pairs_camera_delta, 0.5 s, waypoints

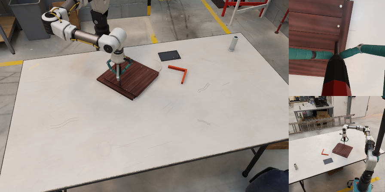R -153 -111 1320, -6 63 77, -86 36 -36, 17, tips 0 -15 166, 12 6 166, -15 7 166. Base. Camera 1783, 1 -66 -76

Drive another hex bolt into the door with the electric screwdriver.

position x=+0 y=+3 z=+3 rotation rx=-0.1 ry=+0.1 rz=+0.0 grip=-14 thumb thumb_x=+0 thumb_y=+13 thumb_z=-7 index index_x=-9 index_y=-4 index_z=-5 middle middle_x=+16 middle_y=-11 middle_z=-12 | base forward=+0 left=+0 turn_left=+0.0
